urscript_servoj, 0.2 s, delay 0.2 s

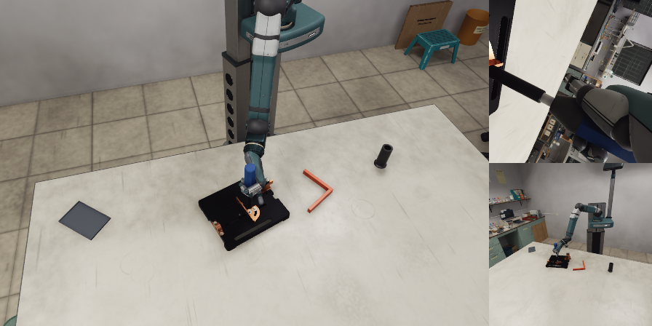R joints 45 64 91 -47 -76, 552 -528 171, 10 -92 -38, 99 11 0, 0, tips 65 96 79, 21 34 82, 6 29 69. Torso joints 736. Base. Camera 1060 -861 1047, -53 37 -76, 57 82 0
servoj([0.7803, 1.1237, 1.5841, -0.8233, -1.3315])
rq_move(255)
set_thumb([0.065, 0.096, 0.079])
set_index([0.021, 0.034, 0.082])
set_middle([0.006, 0.029, 0.069])
set_torso([0.736])
set_base([0.000, 0.000, 0.0000])

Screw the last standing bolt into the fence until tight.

servoj([0.7795, 1.1291, 1.5817, -0.8195, -1.3259])
set_thumb([0.064, 0.096, 0.080])
set_index([0.021, 0.034, 0.073])
set_middle([0.005, 0.034, 0.060])
